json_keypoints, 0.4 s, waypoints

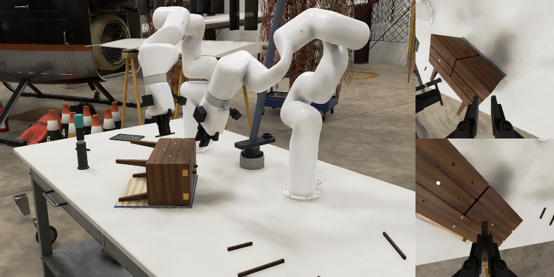R 426 39 238, -1 26 -97, -8 96 26, 8. L 391 219 240, 1 -50 -87, 6 87 -50, 20. Camera 1191 1366 635, -56 -78 -27, -81 58 -2
{"right": {"points": [426.2, 7.4, 354.0, 426.7, 25.0, 234.4, 424.5, 52.2, 241.8]}, "left": {"points": [390.5, 278.6, 343.9, 392.7, 236.0, 229.9, 390.2, 201.4, 249.8]}}

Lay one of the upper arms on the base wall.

{"right": {"points": [436.9, 52.5, 330.5, 437.6, 42.6, 210.5, 435.3, 62.5, 210.5]}, "left": {"points": [403.5, 350.3, 317.5, 405.9, 329.5, 197.6, 401.8, 291.9, 210.8]}}
